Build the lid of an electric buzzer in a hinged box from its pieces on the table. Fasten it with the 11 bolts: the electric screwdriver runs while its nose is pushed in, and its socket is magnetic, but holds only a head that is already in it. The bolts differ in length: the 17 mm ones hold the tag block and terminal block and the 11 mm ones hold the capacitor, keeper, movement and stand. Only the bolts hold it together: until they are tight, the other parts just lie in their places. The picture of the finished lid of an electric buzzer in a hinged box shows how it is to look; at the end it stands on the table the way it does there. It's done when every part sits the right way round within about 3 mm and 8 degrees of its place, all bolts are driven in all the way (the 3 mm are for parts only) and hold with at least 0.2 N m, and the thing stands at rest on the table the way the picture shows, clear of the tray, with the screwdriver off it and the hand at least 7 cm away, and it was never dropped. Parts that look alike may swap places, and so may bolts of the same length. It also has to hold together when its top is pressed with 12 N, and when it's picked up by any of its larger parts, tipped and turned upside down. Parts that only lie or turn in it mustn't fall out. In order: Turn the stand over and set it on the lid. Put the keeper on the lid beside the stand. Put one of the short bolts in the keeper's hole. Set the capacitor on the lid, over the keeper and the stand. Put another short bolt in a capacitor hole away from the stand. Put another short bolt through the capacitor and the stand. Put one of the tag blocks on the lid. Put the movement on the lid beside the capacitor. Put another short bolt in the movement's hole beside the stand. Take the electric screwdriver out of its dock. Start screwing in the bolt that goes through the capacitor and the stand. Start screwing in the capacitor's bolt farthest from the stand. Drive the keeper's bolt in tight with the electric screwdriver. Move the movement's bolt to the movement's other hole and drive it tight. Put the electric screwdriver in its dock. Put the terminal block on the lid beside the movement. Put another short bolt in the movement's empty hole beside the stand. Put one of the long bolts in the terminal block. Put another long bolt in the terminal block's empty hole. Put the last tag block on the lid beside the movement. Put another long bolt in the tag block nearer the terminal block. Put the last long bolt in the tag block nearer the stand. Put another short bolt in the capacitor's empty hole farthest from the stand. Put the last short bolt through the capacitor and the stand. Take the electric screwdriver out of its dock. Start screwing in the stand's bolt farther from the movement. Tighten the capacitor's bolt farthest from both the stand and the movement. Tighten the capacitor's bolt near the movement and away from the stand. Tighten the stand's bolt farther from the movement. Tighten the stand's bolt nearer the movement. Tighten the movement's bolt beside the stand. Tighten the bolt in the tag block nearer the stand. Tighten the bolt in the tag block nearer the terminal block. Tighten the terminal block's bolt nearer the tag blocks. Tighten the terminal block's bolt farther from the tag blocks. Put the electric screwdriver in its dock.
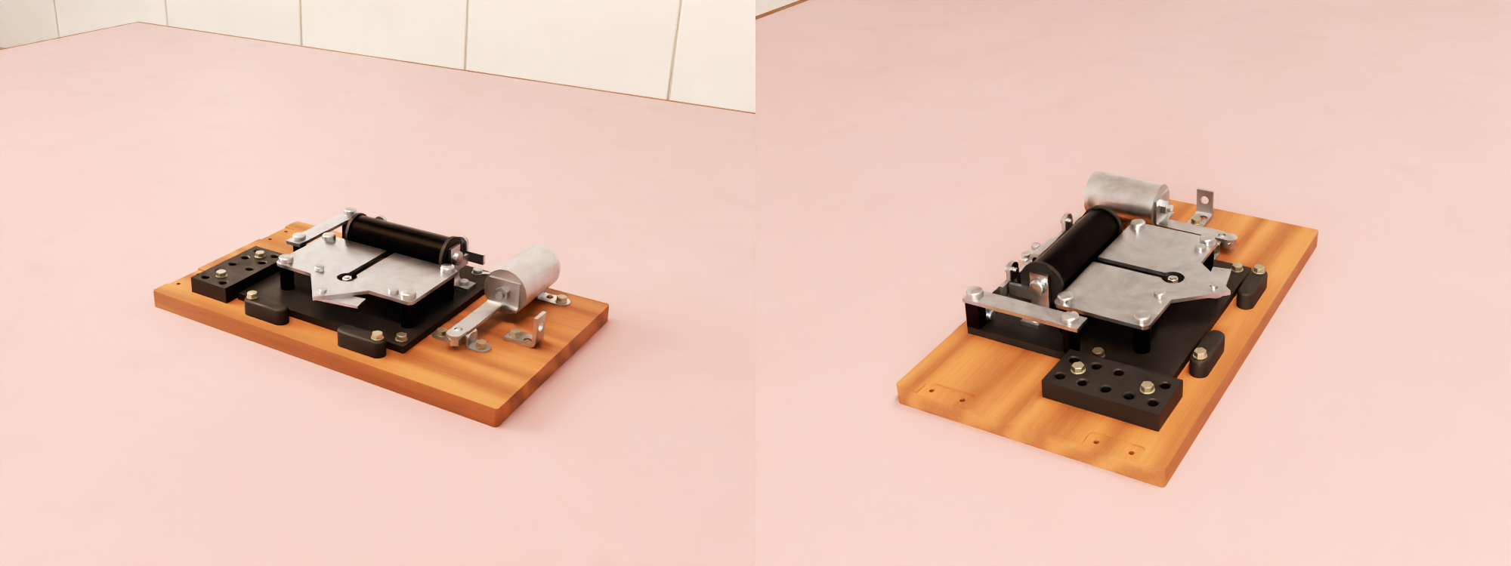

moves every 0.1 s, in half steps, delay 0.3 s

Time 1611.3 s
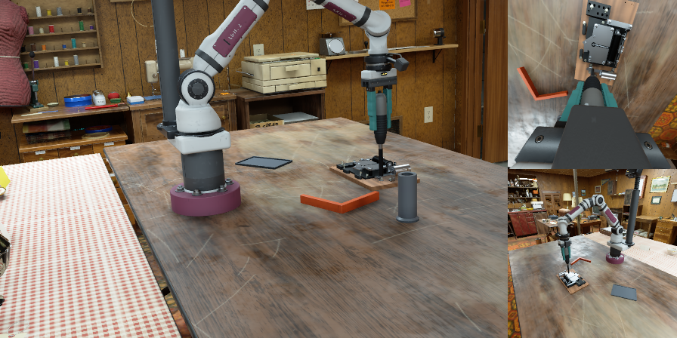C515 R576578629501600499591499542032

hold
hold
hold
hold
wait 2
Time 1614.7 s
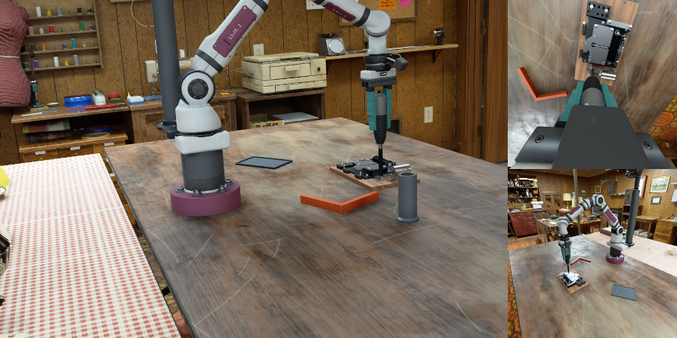C515 R575578629501600499591499541032

hold
hold
hold
hold
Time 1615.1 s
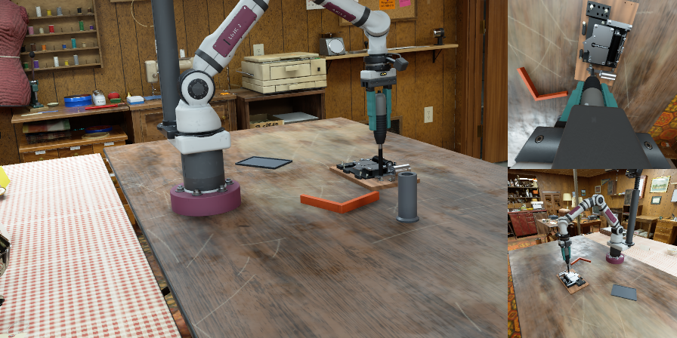C515 R575578629501600499591499541032

hold
hold
hold
hold
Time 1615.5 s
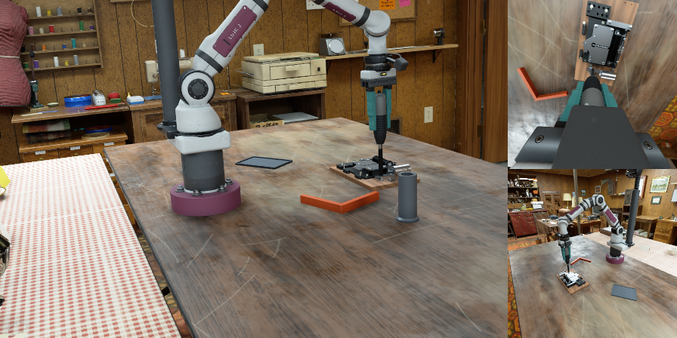C515 R575578629501600499591499541032

hold
hold
hold
hold
hold
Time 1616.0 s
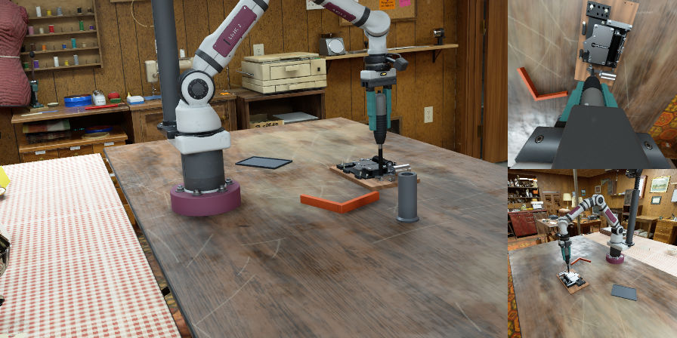C515 R575578629501600499591499541032

hold
hold
hold
hold
hold
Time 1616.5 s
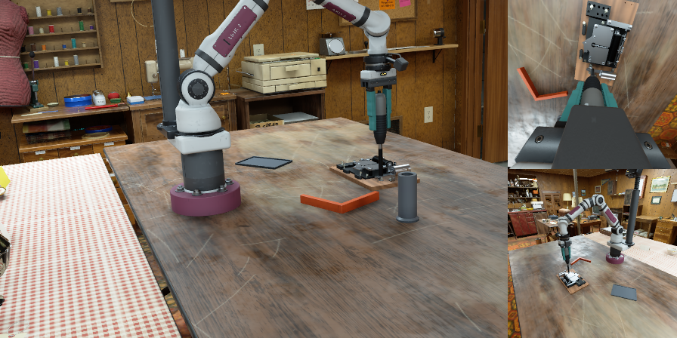C515 R575578629501600499591499541032

hold
hold
hold
hold
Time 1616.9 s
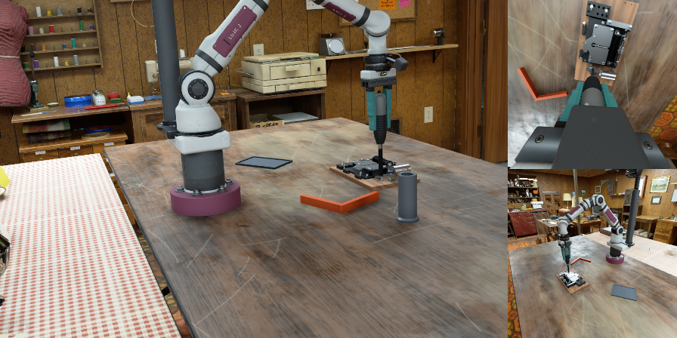C515 R575578629501600499591499541032

hold
hold
hold
hold
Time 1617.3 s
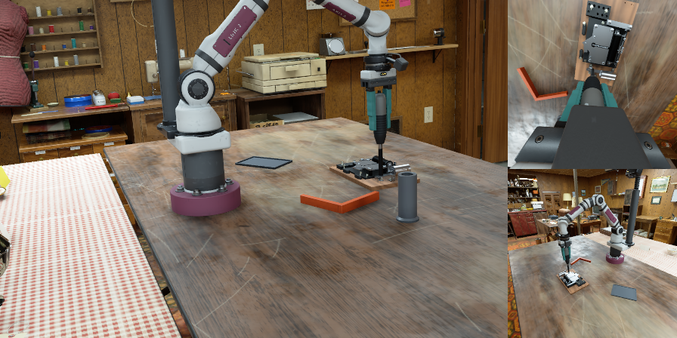C515 R575578629501600499591499541032

hold
hold
hold
hold
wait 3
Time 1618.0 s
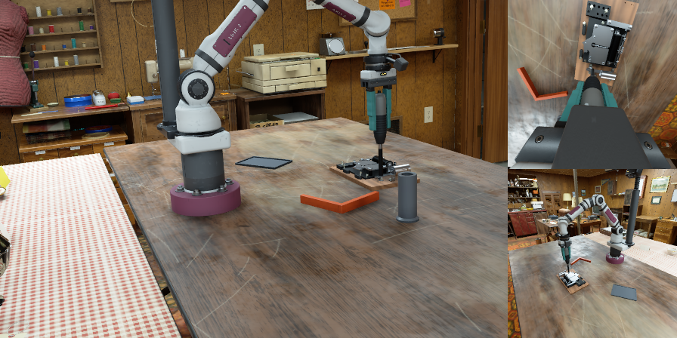C515 R575578629501600499591499541032

hold
hold
hold
hold
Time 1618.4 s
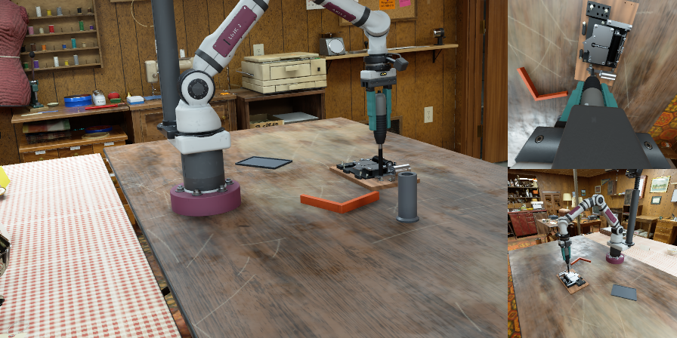C515 R575578629501600499591499541032

hold
hold
hold
hold
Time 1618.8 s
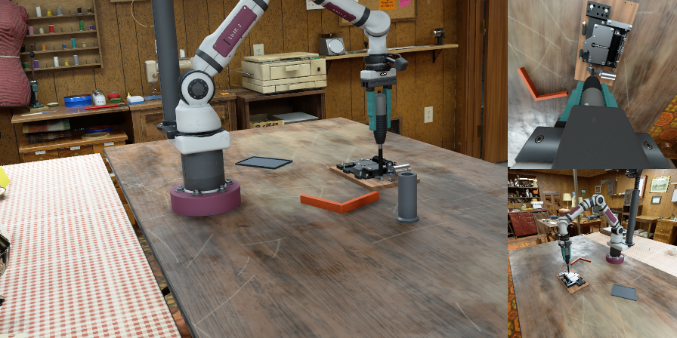C515 R575578629501600499591499541032

hold
hold
hold
hold
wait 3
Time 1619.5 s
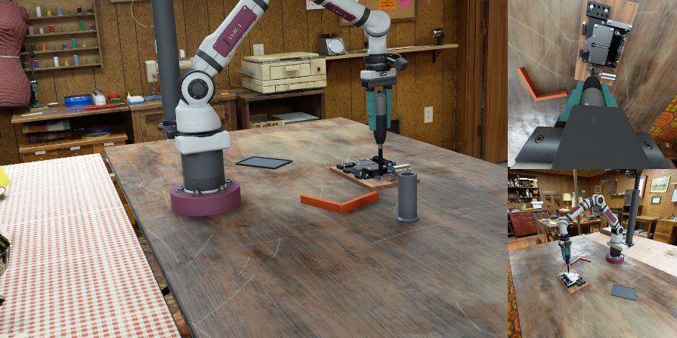C515 R575578629501600499591499541032

hold
hold
hold
hold
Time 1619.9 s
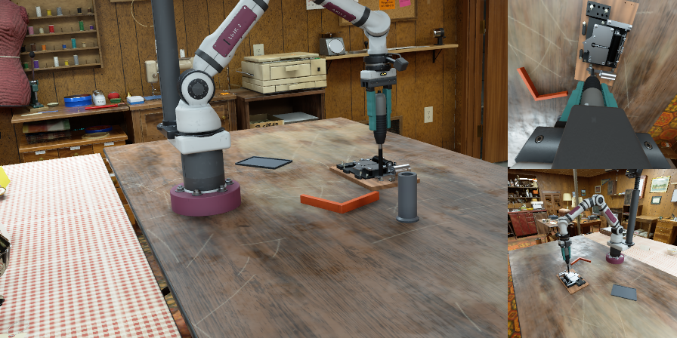C515 R575578629501600499591499541032

hold
hold
hold
hold
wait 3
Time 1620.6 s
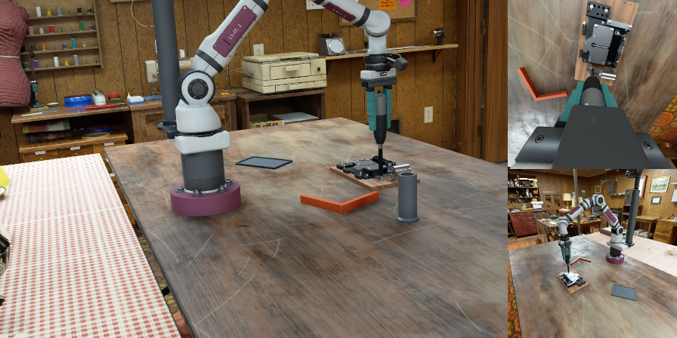C515 R575578629501600499591499541032

hold
hold
hold
hold
hold
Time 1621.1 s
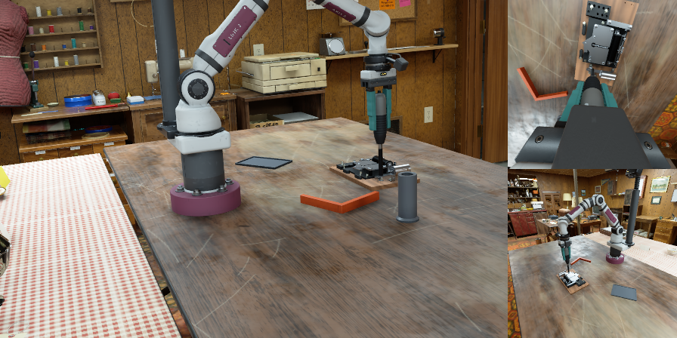C515 R575578629501600499591499541032

hold
hold
hold
hold
hold
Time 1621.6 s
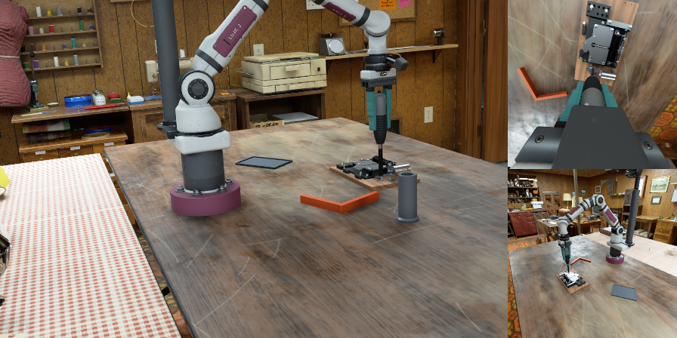C515 R575578629501600499591499541032

hold
hold
hold
hold
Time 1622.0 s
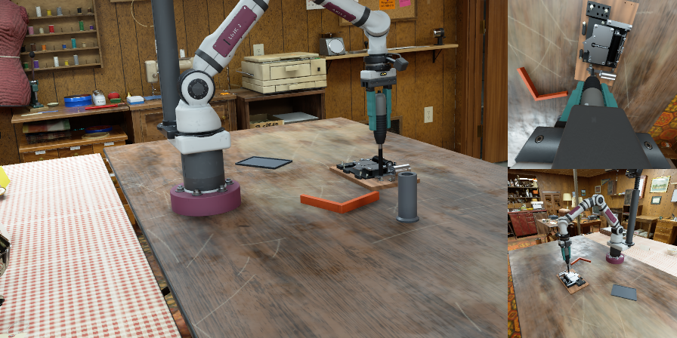C515 R575578629501600499591499541032

hold
hold
hold
hold
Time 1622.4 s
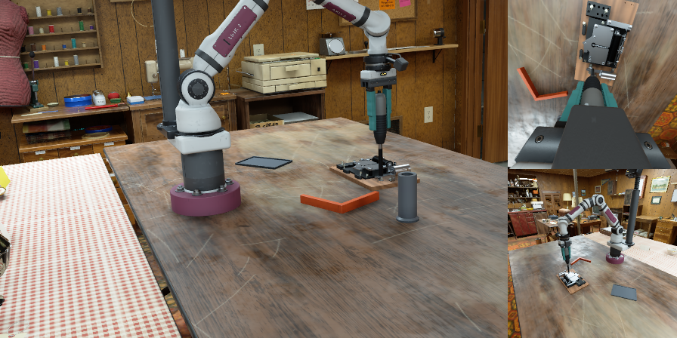C515 R575578629501600499591499541032

hold
hold
R498496501
R500486500
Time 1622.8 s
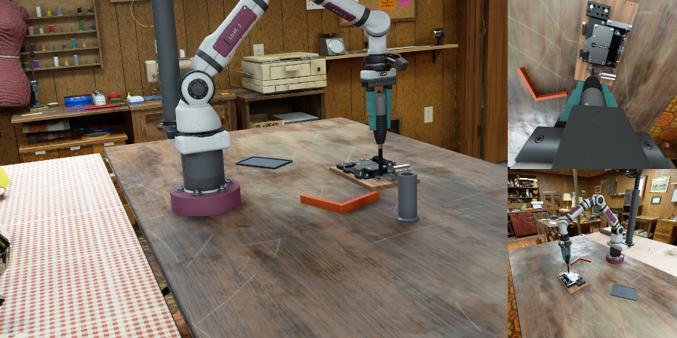C515 R575578629501600499591499541032

R502466499
R514450495
R538444487503500500500
R556460481504500502500
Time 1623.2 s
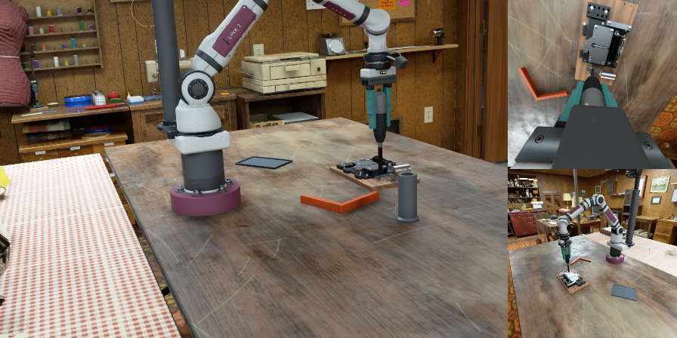C515 R575576629501600499591499542032

R562498477504500502500
R555528477503500500500
R538542484
R521540492500500497500
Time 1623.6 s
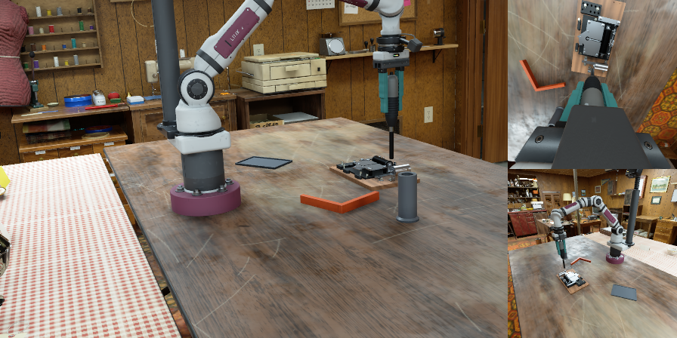C515 R584567626500600501591500542032

R508528497
R502516499
R500506500
hold
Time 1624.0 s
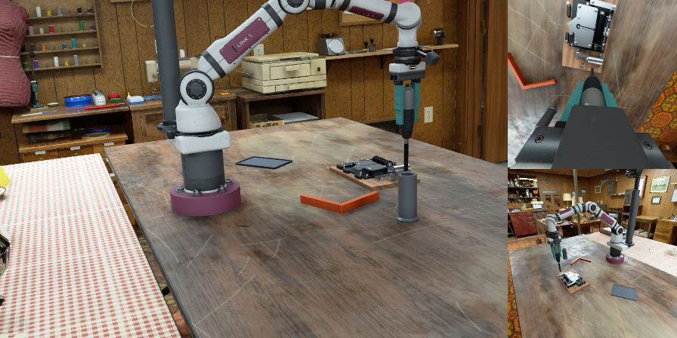C515 R591575623500600502591499542032

hold
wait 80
R502498503
R505494506
R511494515
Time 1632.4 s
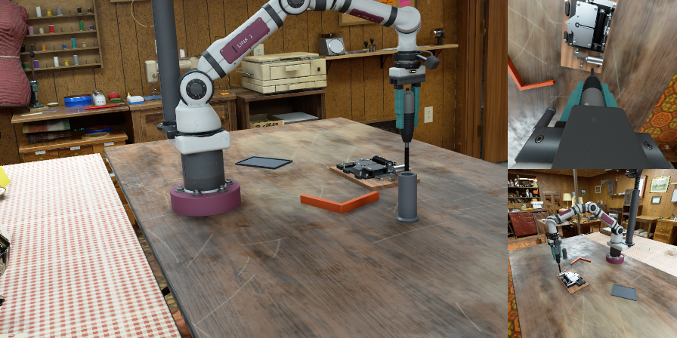C515 R591577623500600502591499542032

R518500524
R517504523
R508506511
R502506503502500499500
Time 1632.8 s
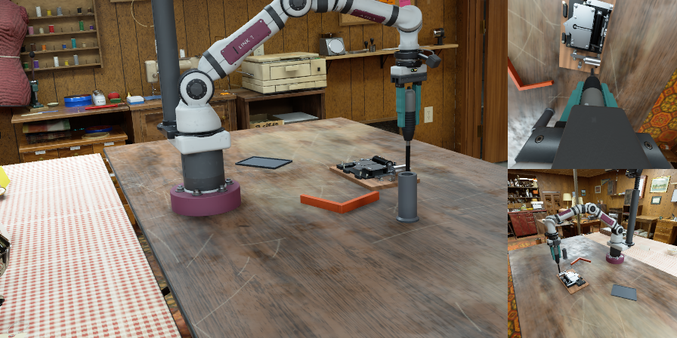C515 R593576625500600502591499542032

hold
R499500498
hold
R500500500
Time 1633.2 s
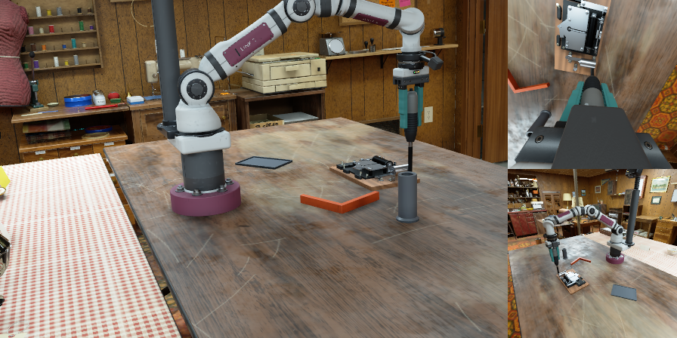C515 R594578627500600503591499542032

R500504500
R500504500
R500502500
R500500500
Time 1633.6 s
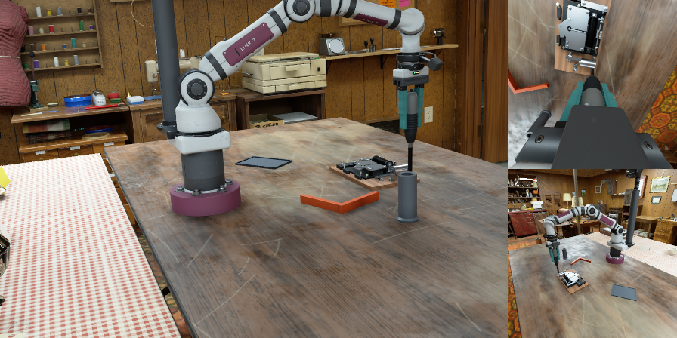C515 R594578627500600503591499541032

hold
R500502500
hold
hold
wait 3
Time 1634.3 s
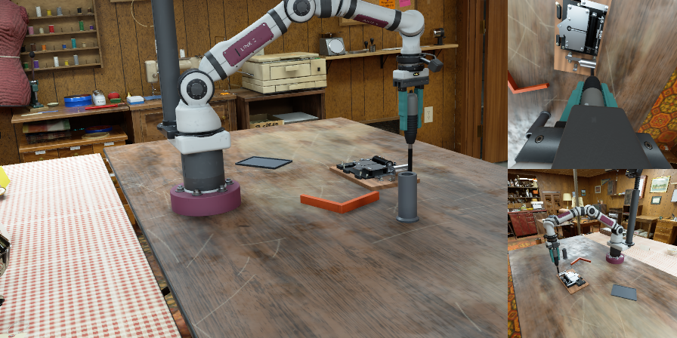C515 R594579627500600503591499542032

hold
hold
hold
hold
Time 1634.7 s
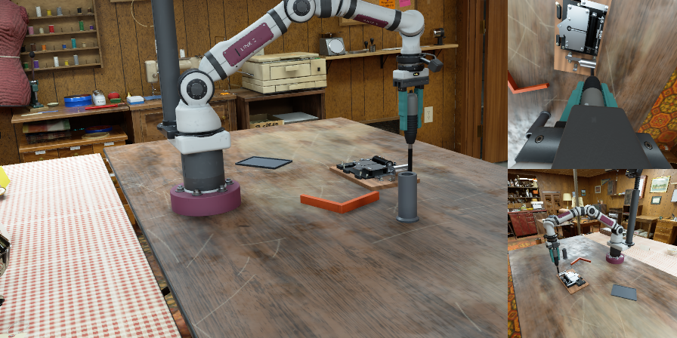C515 R594579627500600503591499542032

hold
hold
hold
hold
hold
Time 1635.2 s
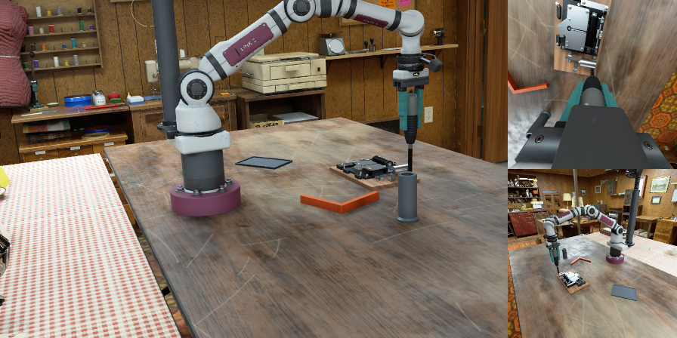C515 R594579627500600503591499542032

hold
hold
hold
hold
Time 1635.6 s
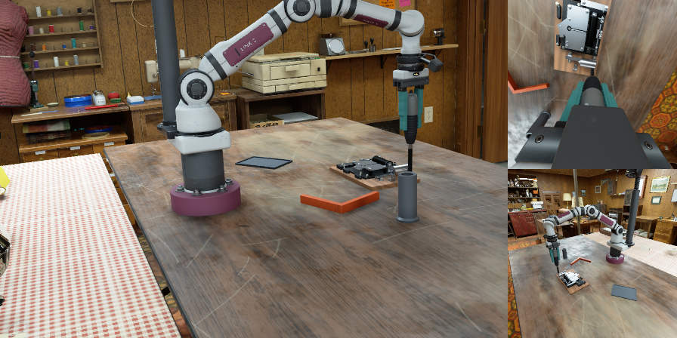C515 R594579627500600503591499542032

hold
hold
hold
hold
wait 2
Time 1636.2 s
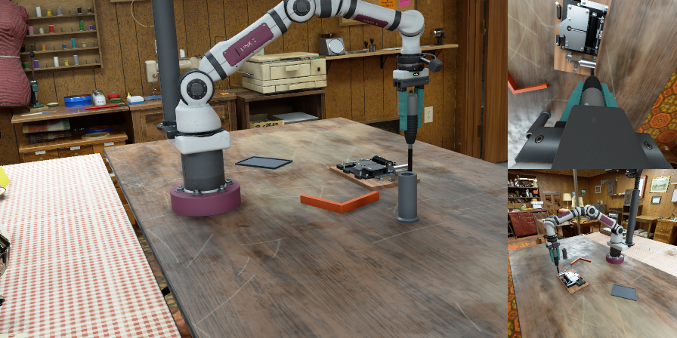C515 R594579627500600503591499542032

hold
hold
hold
hold
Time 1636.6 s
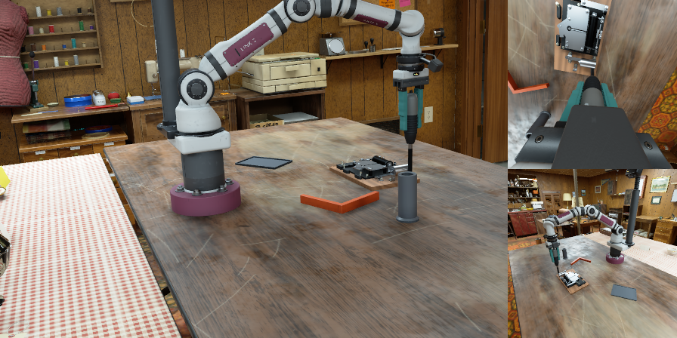C515 R594579627500600503591499542032

hold
hold
hold
hold
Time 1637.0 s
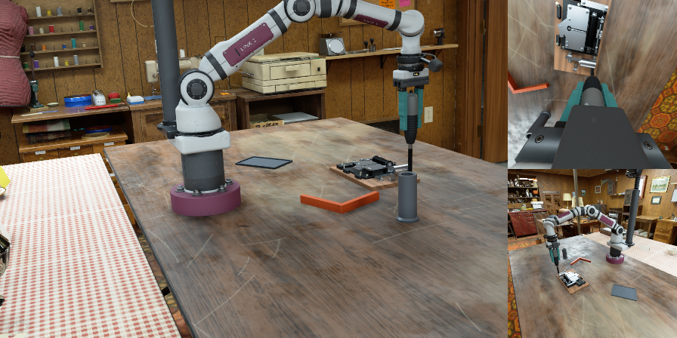C515 R594579627500600503591499542032

hold
hold
hold
hold
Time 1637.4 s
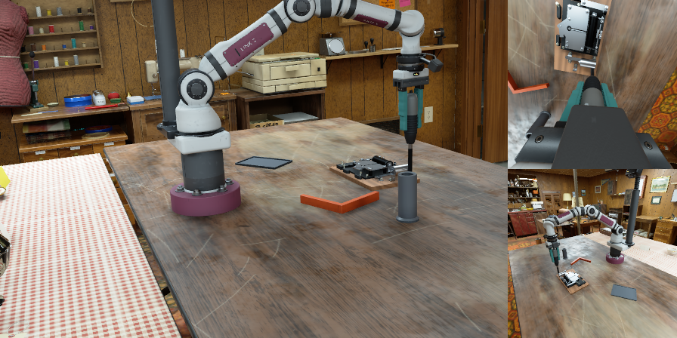C515 R594579627500600503591499542032

hold
hold
hold
hold
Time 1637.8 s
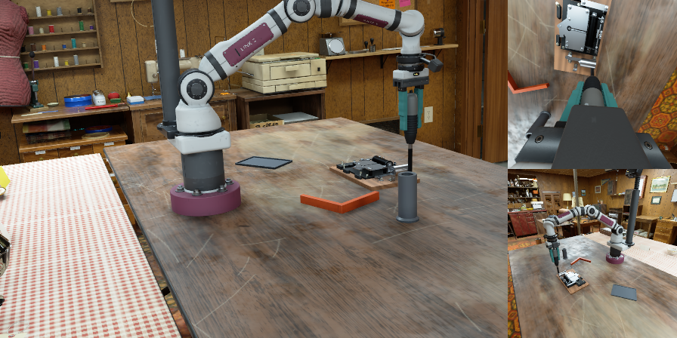C515 R594579627500600503591499542032

hold
hold
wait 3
R500504500
hold
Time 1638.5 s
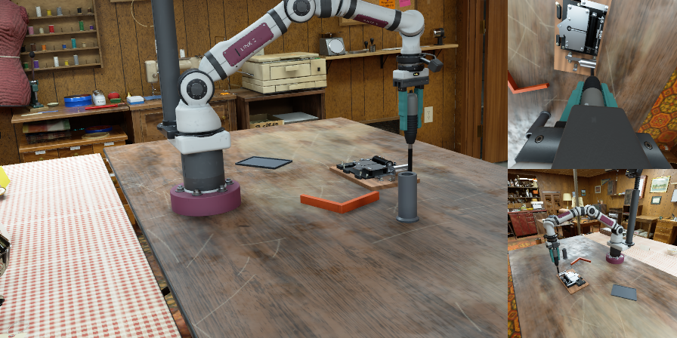C515 R594579627500600503591499542032

R500506500
hold
hold
hold
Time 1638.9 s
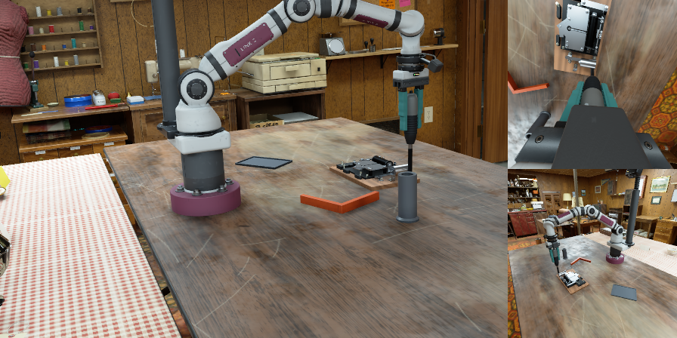C515 R594579627500600503591499542032

hold
hold
hold
hold
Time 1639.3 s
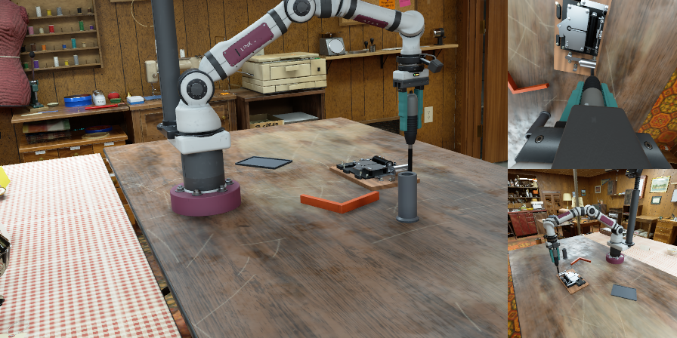C515 R594579627500600503591499542032

hold
hold
hold
hold
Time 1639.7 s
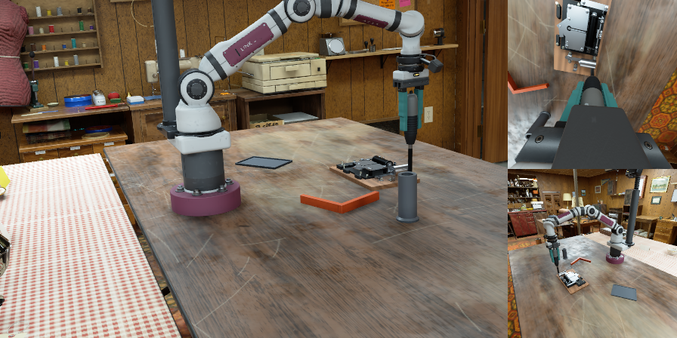C515 R594579627500600503591499542032

hold
R500506500
hold
R498506501
hold
R498506501
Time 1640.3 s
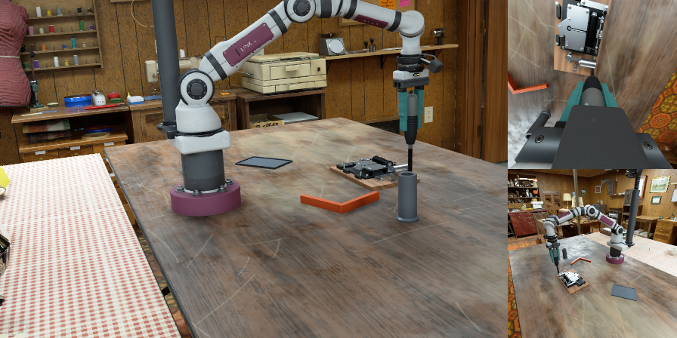C515 R594579627500600503591499542032

hold
hold
hold
R498506501
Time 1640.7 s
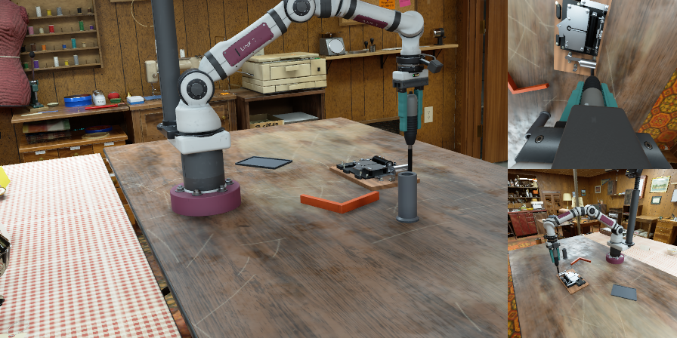C515 R594580627501600503591498542032

R498508501
hold
R498508501
R498508501
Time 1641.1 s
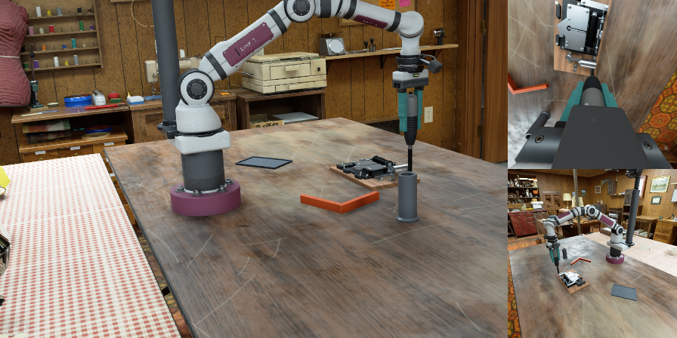C515 R594580627501600503591498542032

R498508501
hold
hold
R500508500
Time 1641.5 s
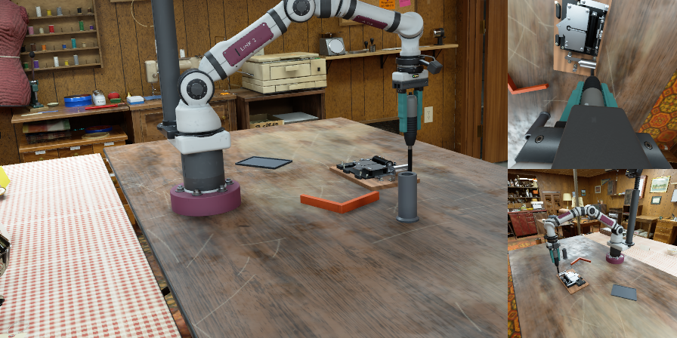C515 R594580627501600502591498542032

hold
R498510501
hold
hold
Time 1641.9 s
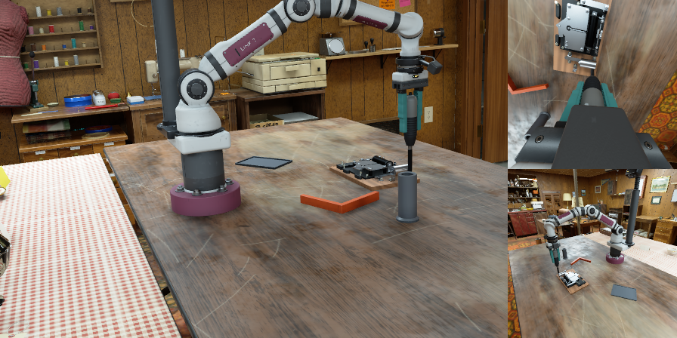C515 R594580627501600502591498542032

R500508500
hold
hold
hold
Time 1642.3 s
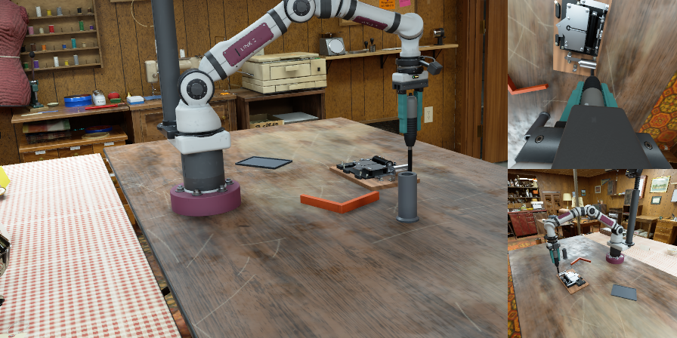C515 R594581627501600502591498542032

hold
R498508501
hold
hold
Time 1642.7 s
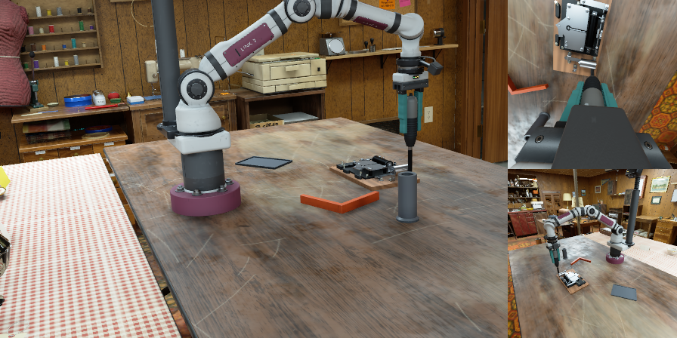C515 R594581627500600503591498542032

hold
hold
hold
hold
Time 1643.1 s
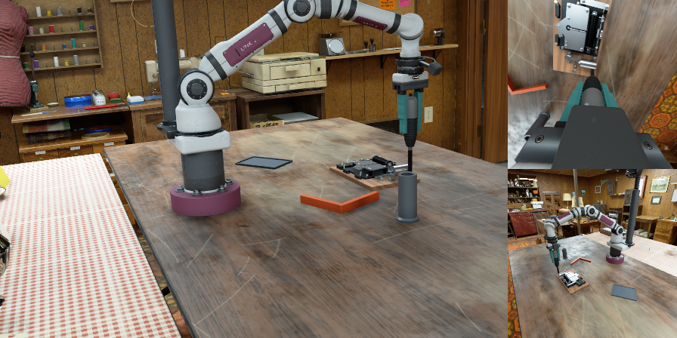C515 R594581627501600502591498542032

hold
hold
hold
hold
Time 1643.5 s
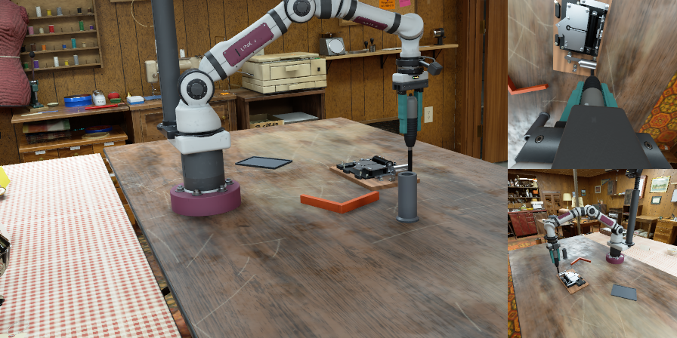C515 R594581627501600502591498542032

hold
hold
hold
hold
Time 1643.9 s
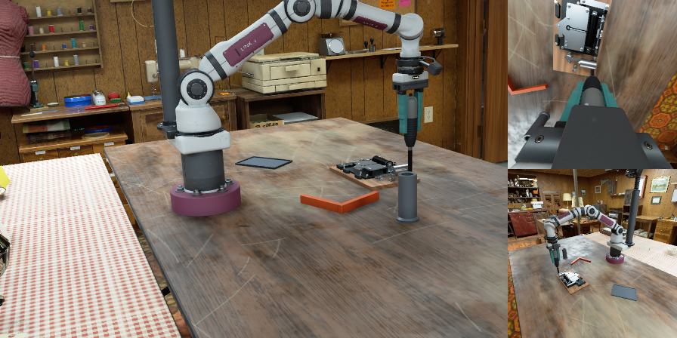C515 R594581627501600502591498542032

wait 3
R500504500
R500498500
R500496500
hold
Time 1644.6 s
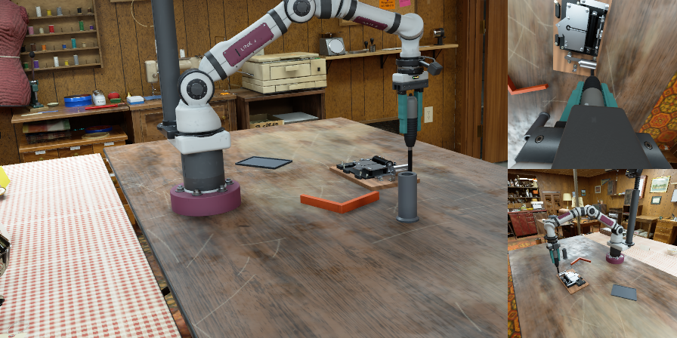C515 R594581627501600502591498542032

hold
hold
hold
hold
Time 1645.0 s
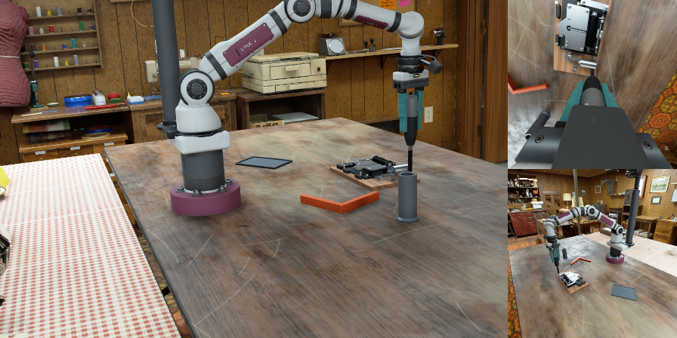C515 R594580627500600503591499542032

hold
hold
hold
hold
